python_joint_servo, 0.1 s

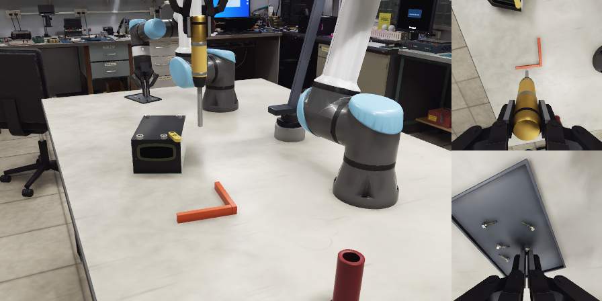R joints -73 2 138 126 85 -160, 295 -670 35, 1 25 -97, -100 8 1, 2. L joints -8 -15 95 80 90 -112, 449 340 401, 0 0 -100, -97 24 0, 30. Camera 755 1112 471, -40 -84 -36, -91 42 1
right.servo_j([-1.282, 0.031, 2.401, 2.202, 1.485, -2.785])
right.gripper.move(0.002)
left.servo_j([-0.142, -0.266, 1.663, 1.396, 1.570, -1.953])
left.gripper.move(0.030)

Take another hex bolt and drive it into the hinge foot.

right.servo_j([-1.246, -0.024, 2.395, 2.144, 1.502, -2.706])
right.gripper.move(0.000)
left.servo_j([-0.143, -0.266, 1.660, 1.394, 1.569, -1.954])
left.gripper.move(0.000)
